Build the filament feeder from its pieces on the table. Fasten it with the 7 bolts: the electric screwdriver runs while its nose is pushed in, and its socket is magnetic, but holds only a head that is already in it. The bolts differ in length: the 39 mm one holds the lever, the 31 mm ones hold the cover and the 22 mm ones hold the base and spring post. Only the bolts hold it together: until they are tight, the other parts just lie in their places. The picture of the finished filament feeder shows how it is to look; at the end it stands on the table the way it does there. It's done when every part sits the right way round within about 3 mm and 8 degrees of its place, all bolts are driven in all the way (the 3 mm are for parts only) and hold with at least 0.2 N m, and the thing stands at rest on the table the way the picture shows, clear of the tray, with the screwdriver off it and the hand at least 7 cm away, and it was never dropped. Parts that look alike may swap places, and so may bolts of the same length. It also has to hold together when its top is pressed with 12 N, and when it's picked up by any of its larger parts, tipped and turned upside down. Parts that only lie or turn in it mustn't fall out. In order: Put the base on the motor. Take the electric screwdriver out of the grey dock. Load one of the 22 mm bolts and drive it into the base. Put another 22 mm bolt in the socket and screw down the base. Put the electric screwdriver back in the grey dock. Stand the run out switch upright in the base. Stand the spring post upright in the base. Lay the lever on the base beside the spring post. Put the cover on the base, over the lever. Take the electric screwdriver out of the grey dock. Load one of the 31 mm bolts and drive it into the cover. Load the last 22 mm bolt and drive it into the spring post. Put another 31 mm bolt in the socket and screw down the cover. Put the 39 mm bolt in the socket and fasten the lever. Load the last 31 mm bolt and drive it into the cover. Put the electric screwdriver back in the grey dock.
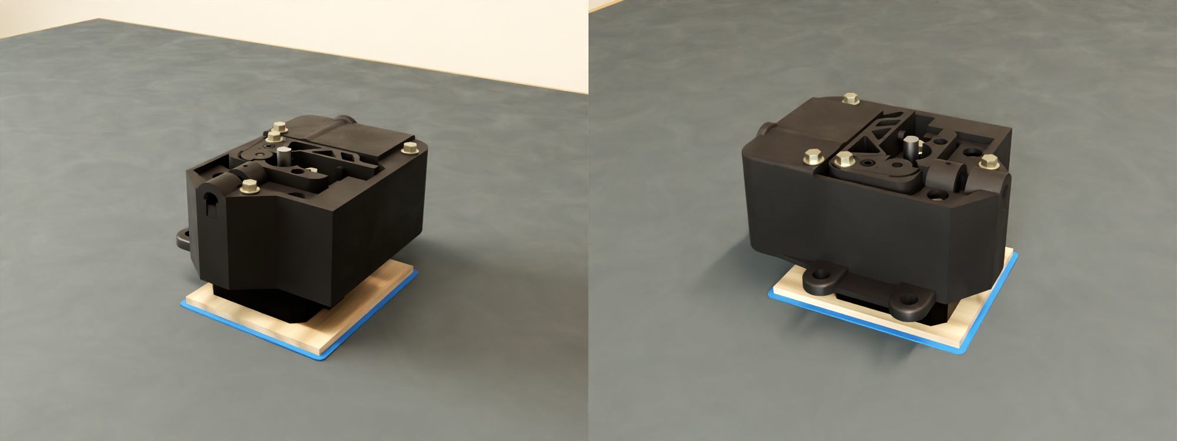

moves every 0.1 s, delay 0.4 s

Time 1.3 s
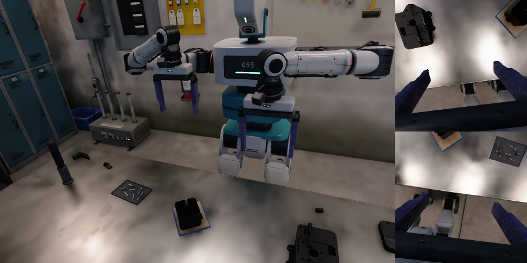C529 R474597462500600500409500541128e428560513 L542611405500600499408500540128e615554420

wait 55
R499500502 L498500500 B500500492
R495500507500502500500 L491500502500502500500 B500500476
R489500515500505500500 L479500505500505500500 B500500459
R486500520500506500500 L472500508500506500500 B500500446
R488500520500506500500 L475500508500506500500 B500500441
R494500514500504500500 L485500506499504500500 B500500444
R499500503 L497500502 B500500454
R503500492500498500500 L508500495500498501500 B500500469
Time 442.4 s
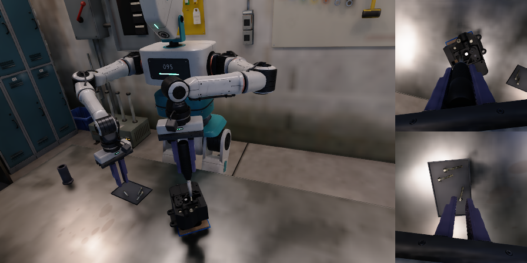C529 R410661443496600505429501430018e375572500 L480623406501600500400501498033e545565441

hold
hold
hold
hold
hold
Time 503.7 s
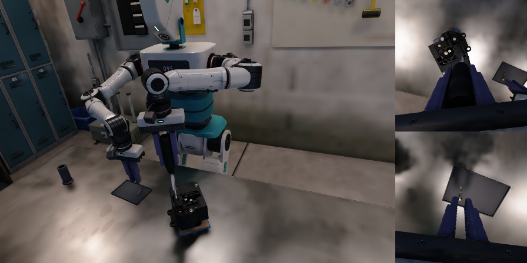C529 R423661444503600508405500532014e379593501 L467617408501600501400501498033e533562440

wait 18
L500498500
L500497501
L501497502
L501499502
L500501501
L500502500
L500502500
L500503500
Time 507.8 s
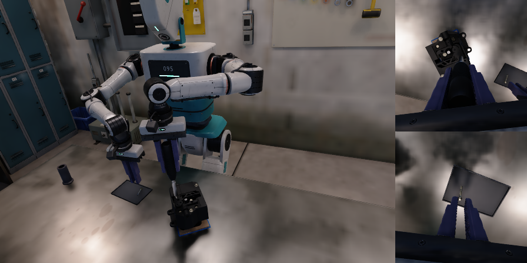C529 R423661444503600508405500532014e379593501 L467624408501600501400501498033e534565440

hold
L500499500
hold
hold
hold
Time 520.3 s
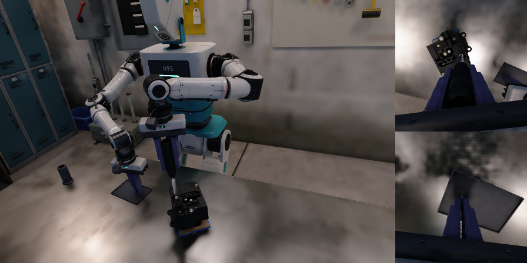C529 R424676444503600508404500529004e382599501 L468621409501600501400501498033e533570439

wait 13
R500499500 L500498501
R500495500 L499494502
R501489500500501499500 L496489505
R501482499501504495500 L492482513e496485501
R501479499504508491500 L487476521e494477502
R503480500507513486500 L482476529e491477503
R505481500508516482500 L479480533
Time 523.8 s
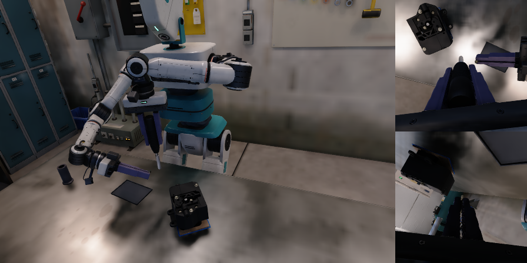C529 R441648436592539494494528596005e375614514 L453611431500600501400500498033e525560440

R513497492506515484500
R509498495504510488500 L500499500499500500500
R506499497503506493500
hold
R501500500500501499500
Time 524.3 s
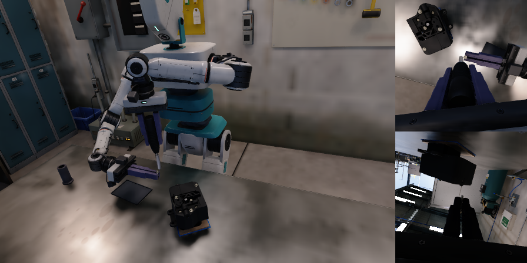C529 R450646431594507466533507594005e379630527 L453611431500600501400500498033e525560440

hold
hold
hold
hold
hold
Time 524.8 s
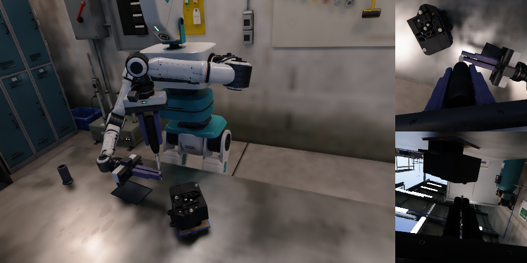C529 R452645430591500459541500591005e382635532 L453611431500600500400500498033e525560440

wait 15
R500500500
hold
hold
hold
hold
hold
hold
hold
hold
L499501500
L498505500
L498508500
L499508500
L499507500
L500506500
R500498500 L500506500
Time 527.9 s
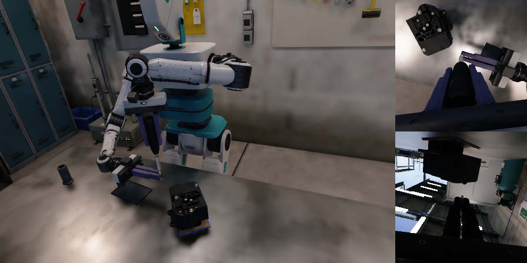C529 R452645430591500459541500591005e382635532 L452612430500600500400500498033e525561440

L500505500
L500504500
hold
hold
hold
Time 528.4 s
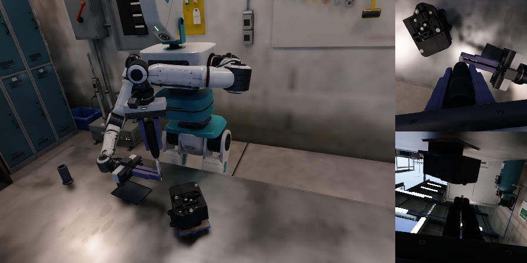C529 R452646430591501459541500591005e382635532 L452616430500600500400500498033e525562440

hold
hold
L500501501
L500498501
L500496501
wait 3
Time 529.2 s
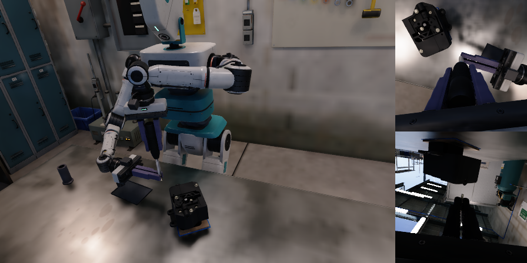C529 R452646430591501459541500591005e382635532 L452616430500600500400500498033e525563440

hold
hold
hold
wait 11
R500500500500500500515
R500500500500500500513
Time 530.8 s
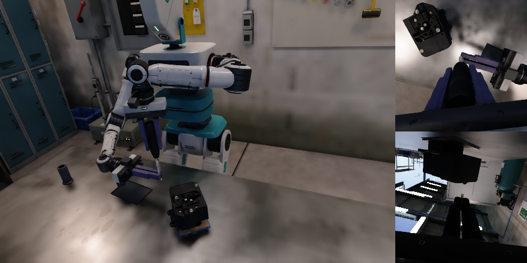C529 R452645430591500459541500591005e382635532 L452616431501600500400501498033e525562440

hold
hold
hold
hold
hold
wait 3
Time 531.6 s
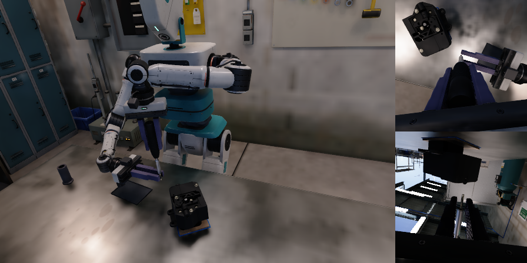C529 R452645430591500459541500591018e382635532 L452616431500600500400500498033e525562440

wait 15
L500498499
R495500503 L502497497
R490501507500500501500 L504496493
R483500511501499504500 L508495486
R477498516502497508500 L512495479501500500500
R474495521503495517500 L516497471
R474492526504493524500 L518499468
R474490532505492527500 L517503472
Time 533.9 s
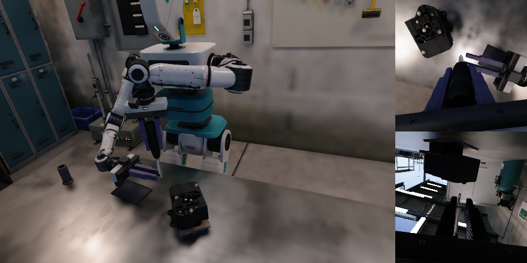C529 R449646432591501459541500591018e381635533 L453615428500600500400500498033e525562440

R474490538506492527500 L513506479
R474489543506493527500 L509506487500500500500
R474489545505493527500 L505505493
R475489547505492527500 L502503497
R476490547506491527500
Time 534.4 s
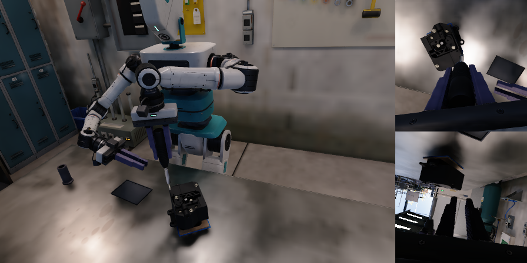C529 R435642446587539470529509595018e361621539 L463615413500600502400500498033e530563440

R478492546507492527500
R480494543507492527500
R483496538506491528500
R485498533506492528500
R489500524506493525500
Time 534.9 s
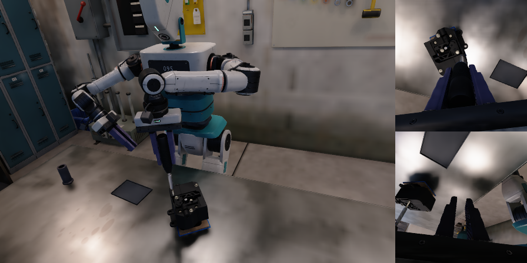C529 R420636470558580484511511599018e346599546 L465617411500600502400500498033e532564439

R493501515506493522500
R497501508504495516500
R498500504503497510500e506491483
hold
R500500501
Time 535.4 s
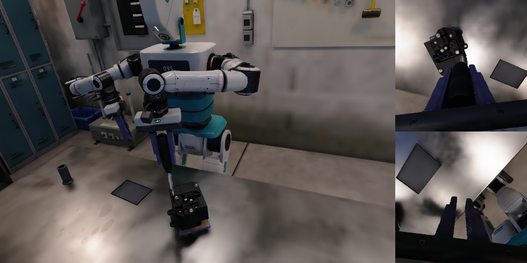C529 R411635487513599497494504600018e345588538 L465617411500600502400501498033e532564439

R501501501500500500500
hold
hold
hold
hold
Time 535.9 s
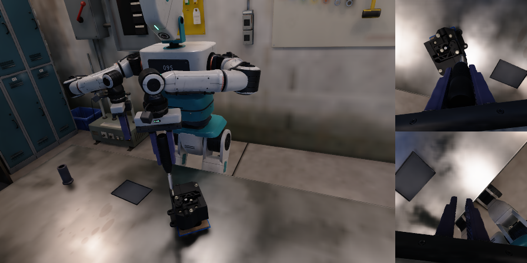C529 R410635489500600500490500599018e349585530 L465617411500600502400500498033e532564439

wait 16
L500499501
L500500502
L501502502
L501502501
L500502500
L500502500
L500504500
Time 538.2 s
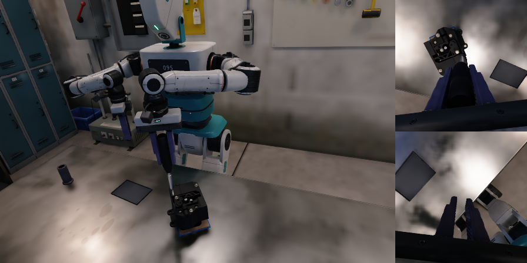C529 R411635489500600500490500599018e349585530 L465618411500600502400500498033e532564439

L501505500
L501505500
L500504500
L500504500
L501505500
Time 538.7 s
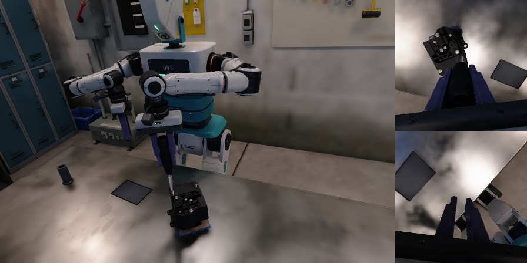C529 R411635489500600500490500599018e349585530 L465620411500600502400500498033e532565439

L501504501
L501503501
L501503500
L500503500
L500499500500500500500
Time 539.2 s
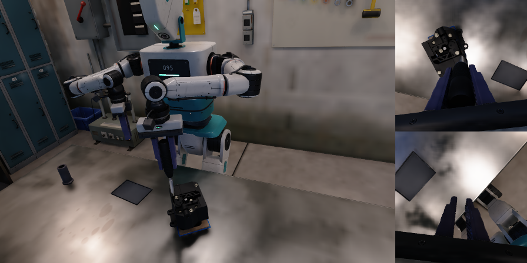C529 R410635489500600500490500599018e349585530 L465623411500600502400500498033e533567439

hold
hold
hold
hold
hold
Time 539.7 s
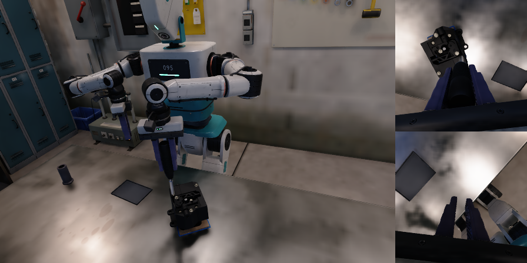C529 R411635489500600500490500599018e349585530 L465624411500600502400500498033e534567439

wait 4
L501500500500500499500
L501503501
L501505501
L501506500
L501507500
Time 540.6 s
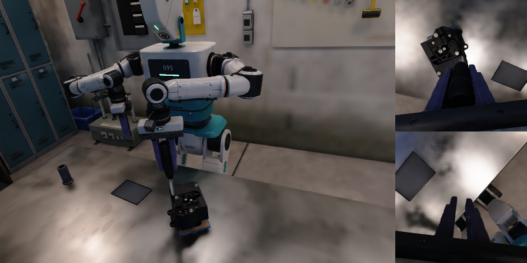C529 R411635489500600500490500599018e349585530 L465624411500600502400500498033e534567439

hold
L501507500
L501507500
L501507500
L501507500
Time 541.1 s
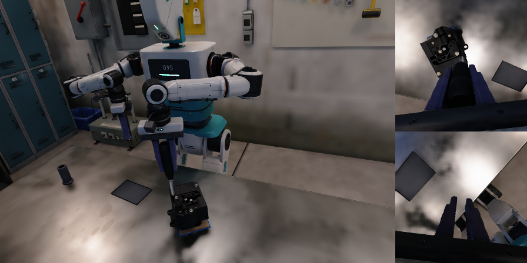C529 R411635489500600500490500599018e349585530 L465625411500600501400500498033e534568439

L501508500
hold
L501508500
L501508500
hold
